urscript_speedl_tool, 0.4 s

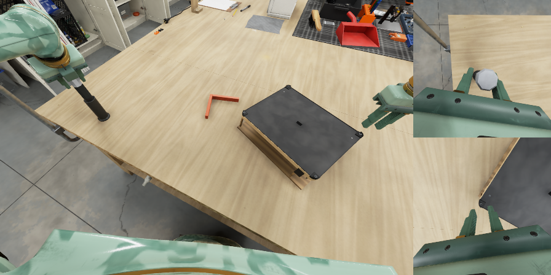R 501 378 295, 0 100 0, -99 0 16, 27. L -435 338 442, -36 87 35, 70 0 72, 39. Base. Camera 1279, 0 84 55, 100 0 0

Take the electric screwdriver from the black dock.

speedl(in_tool([0.000, 0.000, 0.000, 0.00, 0.00, 0.00]), a=5) # right
rq_move(193) # right
speedl(in_tool([0.007, -0.001, -0.012, 0.00, 0.00, 0.00]), a=5) # left
rq_move(255) # left
set_base([0.000, 0.000, 0.000])
